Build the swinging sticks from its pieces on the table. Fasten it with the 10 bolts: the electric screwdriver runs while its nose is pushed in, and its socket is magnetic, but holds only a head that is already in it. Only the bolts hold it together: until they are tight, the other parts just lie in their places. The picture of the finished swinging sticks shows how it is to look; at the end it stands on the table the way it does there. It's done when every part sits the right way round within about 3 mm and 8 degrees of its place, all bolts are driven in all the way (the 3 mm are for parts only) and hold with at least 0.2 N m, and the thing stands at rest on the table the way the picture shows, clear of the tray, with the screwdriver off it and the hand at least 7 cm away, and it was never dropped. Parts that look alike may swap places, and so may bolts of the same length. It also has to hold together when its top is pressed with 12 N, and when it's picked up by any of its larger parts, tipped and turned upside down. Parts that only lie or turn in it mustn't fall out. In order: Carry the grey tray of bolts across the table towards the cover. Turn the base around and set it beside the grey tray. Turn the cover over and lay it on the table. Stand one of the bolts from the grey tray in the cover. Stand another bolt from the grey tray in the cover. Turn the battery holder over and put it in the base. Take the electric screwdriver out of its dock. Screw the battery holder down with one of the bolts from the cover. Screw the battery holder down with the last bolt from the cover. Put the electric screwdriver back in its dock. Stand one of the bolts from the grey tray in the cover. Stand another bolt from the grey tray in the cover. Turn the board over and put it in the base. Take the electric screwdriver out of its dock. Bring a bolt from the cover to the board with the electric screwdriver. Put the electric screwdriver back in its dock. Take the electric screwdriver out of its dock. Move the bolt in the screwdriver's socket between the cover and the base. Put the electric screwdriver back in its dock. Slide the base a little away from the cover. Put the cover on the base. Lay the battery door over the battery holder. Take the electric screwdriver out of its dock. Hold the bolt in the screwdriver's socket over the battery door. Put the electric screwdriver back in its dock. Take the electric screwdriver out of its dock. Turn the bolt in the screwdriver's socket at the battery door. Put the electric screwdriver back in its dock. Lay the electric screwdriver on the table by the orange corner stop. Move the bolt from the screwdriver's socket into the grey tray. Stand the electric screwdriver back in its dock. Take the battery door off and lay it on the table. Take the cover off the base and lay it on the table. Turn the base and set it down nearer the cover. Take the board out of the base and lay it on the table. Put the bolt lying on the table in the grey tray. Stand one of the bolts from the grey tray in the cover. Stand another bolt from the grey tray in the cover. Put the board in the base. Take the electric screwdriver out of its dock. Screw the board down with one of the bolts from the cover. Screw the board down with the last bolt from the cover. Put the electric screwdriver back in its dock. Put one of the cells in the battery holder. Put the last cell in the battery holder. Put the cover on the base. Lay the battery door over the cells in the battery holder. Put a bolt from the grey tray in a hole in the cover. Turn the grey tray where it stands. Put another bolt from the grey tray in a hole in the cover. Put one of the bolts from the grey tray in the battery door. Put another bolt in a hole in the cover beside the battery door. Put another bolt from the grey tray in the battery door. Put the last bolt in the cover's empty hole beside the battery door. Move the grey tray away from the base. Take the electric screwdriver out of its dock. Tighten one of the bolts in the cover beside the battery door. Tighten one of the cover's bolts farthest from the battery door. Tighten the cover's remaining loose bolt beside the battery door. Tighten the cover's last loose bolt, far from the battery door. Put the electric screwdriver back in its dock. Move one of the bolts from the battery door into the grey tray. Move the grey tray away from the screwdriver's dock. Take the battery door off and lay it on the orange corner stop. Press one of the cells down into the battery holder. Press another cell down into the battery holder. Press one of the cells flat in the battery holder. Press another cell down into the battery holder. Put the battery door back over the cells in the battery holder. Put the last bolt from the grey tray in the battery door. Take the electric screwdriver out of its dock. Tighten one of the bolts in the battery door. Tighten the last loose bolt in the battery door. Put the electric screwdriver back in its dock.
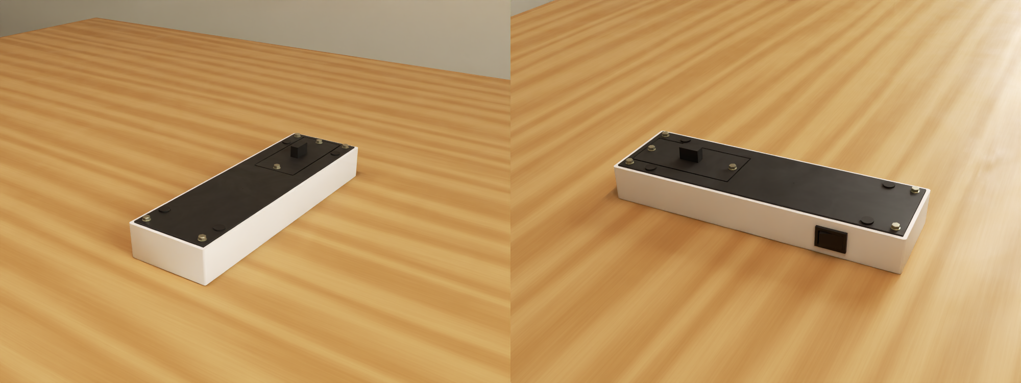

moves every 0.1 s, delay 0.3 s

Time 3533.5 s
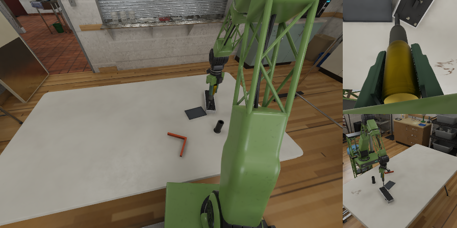C548 R569642425509599487582500558034e558491358 E502548

hold
hold
hold
hold
hold
